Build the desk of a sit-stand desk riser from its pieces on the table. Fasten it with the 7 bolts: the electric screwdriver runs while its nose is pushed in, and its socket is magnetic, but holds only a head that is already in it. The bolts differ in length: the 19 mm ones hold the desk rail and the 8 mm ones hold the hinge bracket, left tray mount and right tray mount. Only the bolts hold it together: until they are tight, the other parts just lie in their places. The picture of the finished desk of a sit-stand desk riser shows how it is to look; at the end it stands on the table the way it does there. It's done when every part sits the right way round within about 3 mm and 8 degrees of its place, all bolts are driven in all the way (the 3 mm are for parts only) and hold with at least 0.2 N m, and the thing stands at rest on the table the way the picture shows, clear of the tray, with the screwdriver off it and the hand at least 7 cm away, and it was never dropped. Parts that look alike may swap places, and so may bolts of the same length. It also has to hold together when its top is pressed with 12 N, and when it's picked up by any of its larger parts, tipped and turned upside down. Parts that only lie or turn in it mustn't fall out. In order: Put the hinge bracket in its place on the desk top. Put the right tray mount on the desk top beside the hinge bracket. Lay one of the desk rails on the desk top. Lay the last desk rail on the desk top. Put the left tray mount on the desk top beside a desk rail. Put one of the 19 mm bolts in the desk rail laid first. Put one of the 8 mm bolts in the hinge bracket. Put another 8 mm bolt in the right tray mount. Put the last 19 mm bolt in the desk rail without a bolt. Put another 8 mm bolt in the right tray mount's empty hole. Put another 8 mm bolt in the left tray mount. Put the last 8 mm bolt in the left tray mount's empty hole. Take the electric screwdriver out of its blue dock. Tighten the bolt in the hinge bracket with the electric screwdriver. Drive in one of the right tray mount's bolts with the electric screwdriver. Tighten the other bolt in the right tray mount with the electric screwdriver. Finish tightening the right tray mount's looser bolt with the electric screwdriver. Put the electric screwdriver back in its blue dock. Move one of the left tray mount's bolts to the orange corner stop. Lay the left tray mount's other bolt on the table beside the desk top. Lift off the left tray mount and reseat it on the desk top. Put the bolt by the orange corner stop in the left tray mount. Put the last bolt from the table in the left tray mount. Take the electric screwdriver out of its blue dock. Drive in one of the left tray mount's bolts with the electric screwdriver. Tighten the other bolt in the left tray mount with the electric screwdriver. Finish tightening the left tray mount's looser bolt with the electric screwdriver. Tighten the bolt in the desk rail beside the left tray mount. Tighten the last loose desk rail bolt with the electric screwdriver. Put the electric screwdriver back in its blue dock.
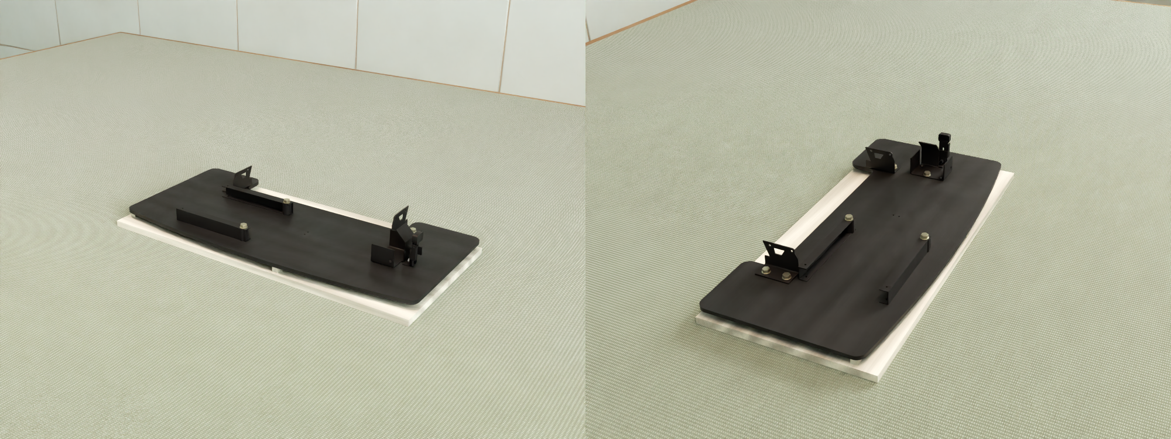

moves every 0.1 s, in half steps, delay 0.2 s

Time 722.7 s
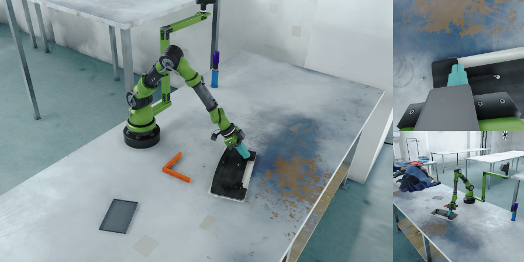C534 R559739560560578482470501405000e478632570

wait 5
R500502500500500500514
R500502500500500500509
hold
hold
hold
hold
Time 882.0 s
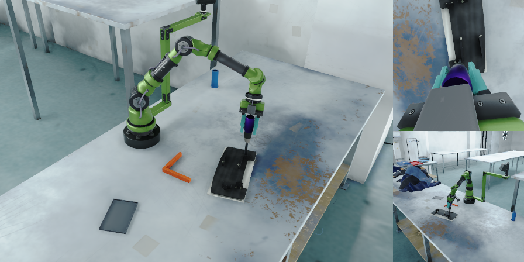C534 R557709562491595471403499526041e491632603

hold
hold
hold
hold
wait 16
R500504500
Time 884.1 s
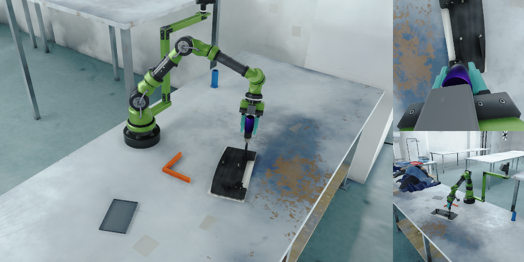C534 R557709562491595471403499526041e491632603

R501506501499500499500
R503506508493500502500
R505506515486500503500
R507506525479500505500
R508506529475500507500
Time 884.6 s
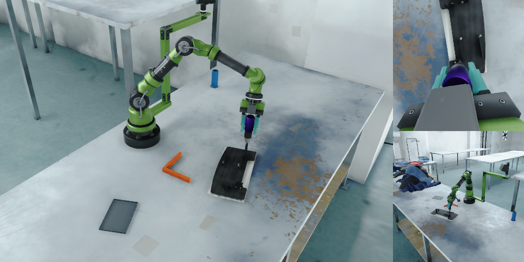C534 R557709564490594467403499526041e492633604

R510508531473502508500
R510510531473500508500
R508510529475500507500
R508510527478500507500
R508510521482500505500
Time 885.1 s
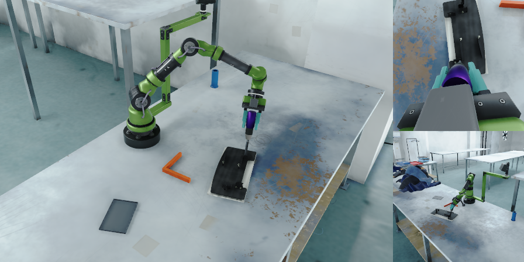C534 R560710572483582445403498526041e496638615

R505508515486500503500
R502498507
R500488497504498498500
R501480482515500495500
R502476469527500492500
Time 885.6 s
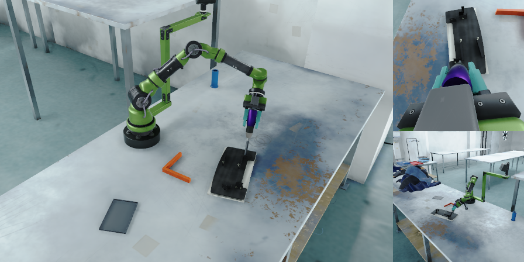C534 R561711576480574435404497526041e499644622

R501476463531500490500
R498480460534500490500
R500484459535500489500
R501488460532500489500
R502498474520500494500
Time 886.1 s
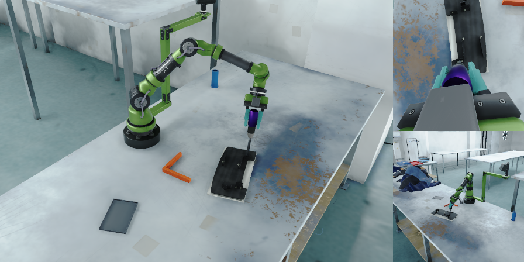C534 R561706566487590458403498526041e495637611

R502508489508500497500
R501510496
R499506499
hold
R501500501
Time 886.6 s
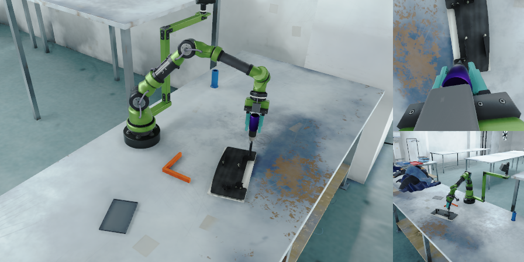C534 R561707561491595470403499525041e494635603

hold
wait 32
R499500499
hold
R500500497
R501502499
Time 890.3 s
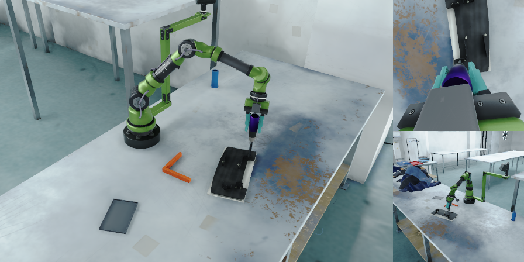C534 R561707561491595470403499525041e494635603

R500502500
R499502501
R500502500
R500502500
R500504500
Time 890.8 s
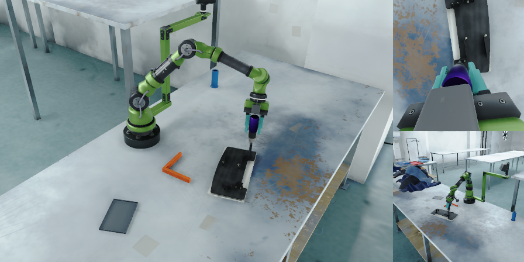C534 R561708561491595470403499525041e494635603

R500506500
R500508500
R500510500
hold
hold
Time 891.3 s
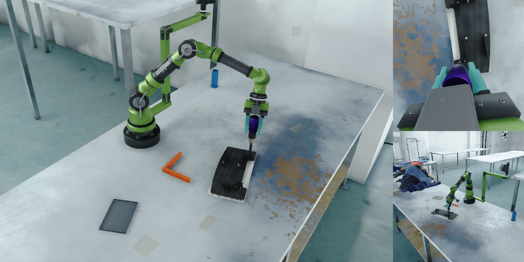C534 R561709561491595470403499525041e495635603

hold
hold
hold
hold
hold
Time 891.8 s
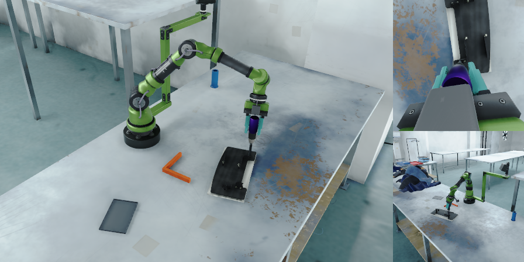C534 R561709561491595470403499525041e495635603

hold
hold
hold
hold
hold
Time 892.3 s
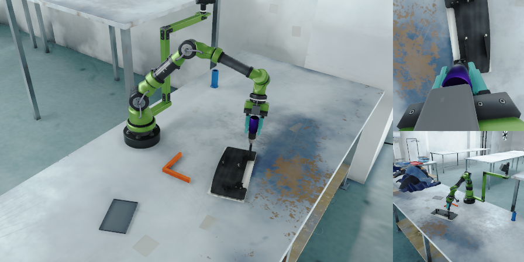C534 R561709561491595470403499525041e495635603

hold
R500508500
R500510500
R500510500
R500510500
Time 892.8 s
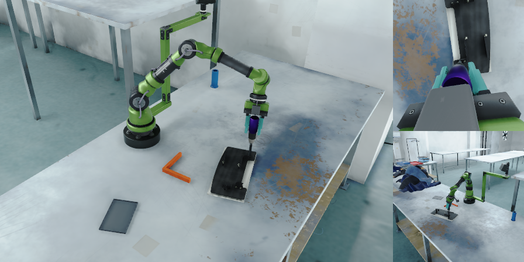C534 R561709561491595470403499525041e495635603

hold
hold
R500510500
hold
hold
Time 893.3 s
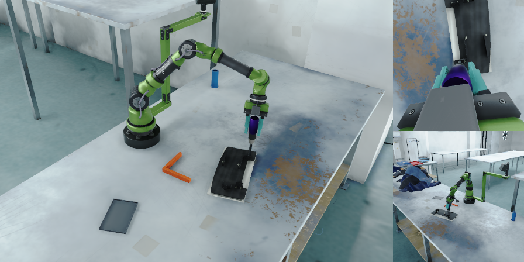C534 R561710561491595470403499525041e495636603

hold
hold
R500510500501500499500
hold
hold
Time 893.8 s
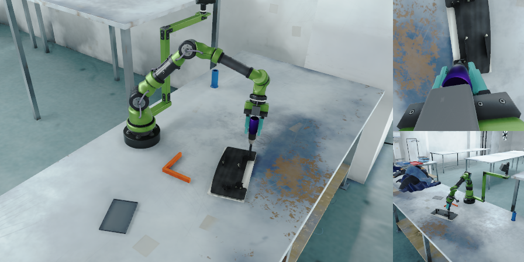C534 R561710561491595470403499524041e495636603

hold
hold
hold
hold
hold
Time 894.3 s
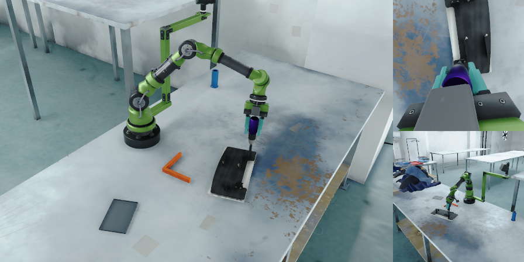C534 R561710561491595470403499525041e495636602

hold
R500506503
R500502503
R500500500
R500500500
hold
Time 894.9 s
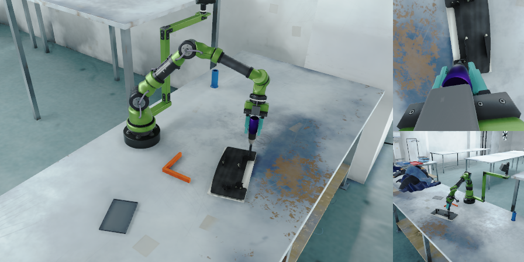C534 R561709561491595470403499525041e495635603

hold
hold
hold
hold
hold
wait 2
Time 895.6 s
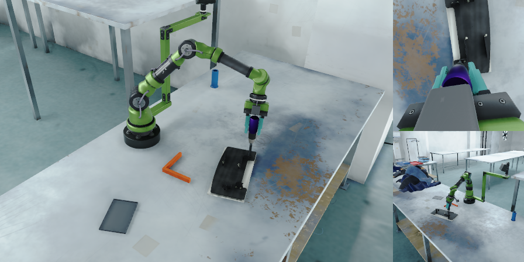C534 R561709561491595470403499525041e495635602

hold
hold
hold
hold
hold
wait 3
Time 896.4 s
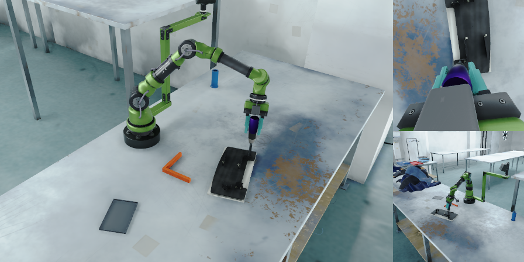C534 R561709561491595470403499525041e495635602

hold
hold
hold
hold
hold
hold
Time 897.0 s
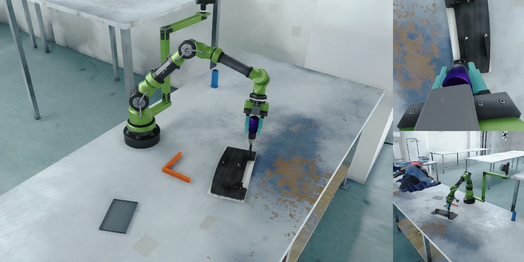C534 R561709561491595470403499525041e495635602

hold
hold
hold
hold
hold
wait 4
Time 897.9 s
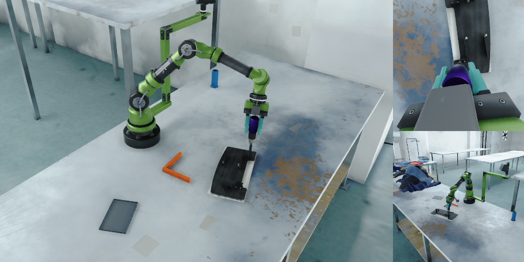C534 R561709561491595470403499525041e495635602

hold
hold
hold
hold
hold
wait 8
